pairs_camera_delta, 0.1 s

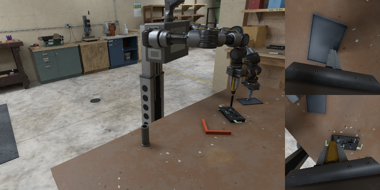R 590 -59 1228, 7 91 40, 38 34 -86, 28. L 789 14 1412, 5 92 39, -15 -38 91, 0. Base. Camera 624, -5 -92 -39

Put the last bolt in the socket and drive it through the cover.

R: position x=+0 y=-1 z=+0 grip=-28 | L: position x=-3 y=+4 z=+1 rotation rx=-0.1 ry=+0.1 rz=-0.1 | base forward=+0 left=+0 turn_left=+0.0
